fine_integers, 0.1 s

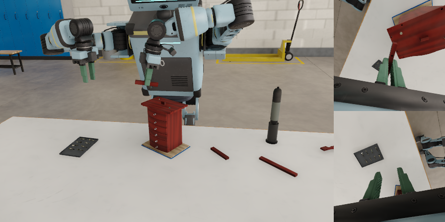R 420 -270 271, 0 0 -100, -97 24 0, 36. L 439 -9 267, 1 -25 -97, 92 39 -9, 7. Base. Camera 1452 287 575, -90 -20 -38, -20 98 -4
41986,-26972,27139,19381,-24697,22,3565,43927,-915,26692,16317,24953,-3077,722,0,0,0

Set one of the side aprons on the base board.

41996,-26959,27108,19394,-24694,-2,3565,43801,-537,25506,13769,27242,-2137,0,-4,-2,0
